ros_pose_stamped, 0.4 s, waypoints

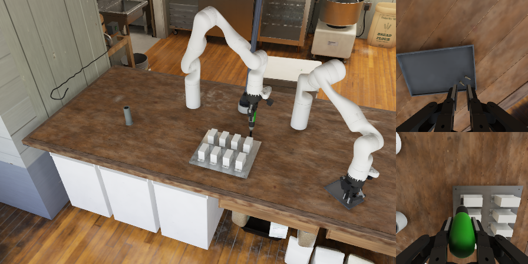R 328 107 202, -1 0 -100, 100 -2 -1, 34. L 573 607 46, 0 0 -100, 73 69 0, 17. Camera 1689 368 1190, -72 -30 -62, -36 93 -3
right_pose: {position: {x: 0.3279, y: 0.1073, z: 0.2018}, orientation: {x: -0.716, y: -0.698, z: 0.002, w: 0.004}}
right_gripper: {position: 0.0343}
left_pose: {position: {x: 0.5728, y: 0.6074, z: 0.0460}, orientation: {x: -0.396, y: -0.918, z: 0.000, w: 0.001}}
left_gripper: {position: 0.0170}

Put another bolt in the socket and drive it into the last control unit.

right_pose: {position: {x: 0.3261, y: 0.1062, z: 0.2018}, orientation: {x: -0.716, y: -0.698, z: -0.003, w: 0.003}}
right_gripper: {position: 0.0245}
left_pose: {position: {x: 0.5728, y: 0.6075, z: 0.0460}, orientation: {x: -0.396, y: -0.918, z: 0.000, w: 0.001}}
